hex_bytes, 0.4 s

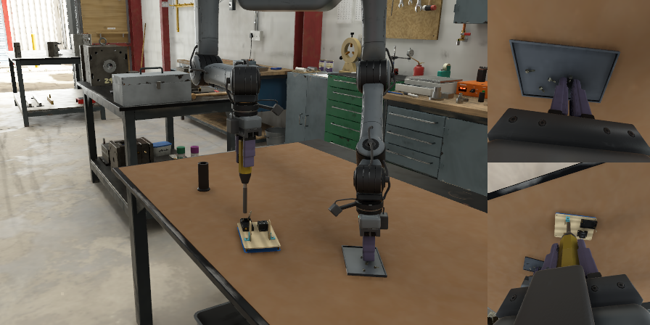R 5 346 1157, 0 100 1, -43 0 90, 32. L 330 577 1073, 7 100 -2, 19 1 98, 10. Base. Camera 594, 0 29 96, 100 -1 0

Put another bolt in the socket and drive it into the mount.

800800800800800800FFF802800811800800800FFF800800800
